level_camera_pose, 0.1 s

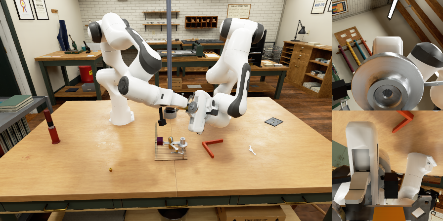R 48 356 790, 74 51 45, -64 30 71, 46. L 100 367 784, -74 -50 -45, 22 -81 54, 18. Camera 674, -1 43 90, 100 1 0
R512589447574551545436530571046 L525592446426450455522419554018

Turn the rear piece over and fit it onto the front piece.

R513590449 L525591446426450455522419554000
